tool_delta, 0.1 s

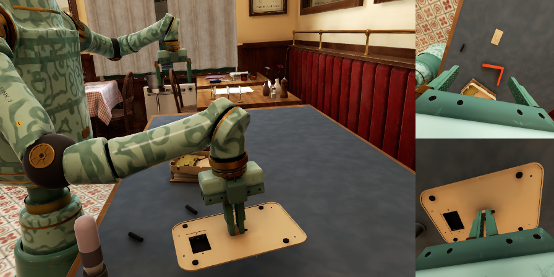R 32 361 540, 6 100 1, 97 -6 22, 7. L -143 180 1301, 0 100 0, 96 0 29, 110. Base. Camera 465, -2 31 95, 100 6 0

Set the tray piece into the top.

R505477459502500512493 L500500500 B500500500
